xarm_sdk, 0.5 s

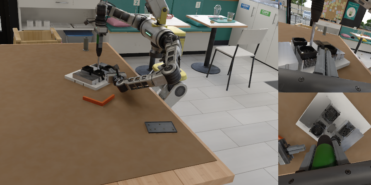R 429 -17 240, 1 1 -100, 0 -100 -1, 37. L 380 99 109, 0 -100 0, -100 0 0, 2. Base. Camera 946 1704 818, -39 -81 -44, -92 38 11
right.set_servo_cartesian([428.9, -17.1, 240.3, -179.6, -0.9, 0.2])
right.set_gripper_position(289)
left.set_servo_cartesian([380.3, 98.9, 109.1, -83.2, -89.9, 173.3])
left.set_gripper_position(18)
base.move(0.0, 0.0, 0.0)

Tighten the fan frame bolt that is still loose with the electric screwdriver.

right.set_servo_cartesian([428.9, -17.0, 235.3, -180.0, -0.8, 0.1])
right.set_gripper_position(1)
left.set_servo_cartesian([380.9, 99.1, 108.8, -71.0, -89.9, 160.9])
left.set_gripper_position(37)
base.move(-0.1, 0.0, 0.0)
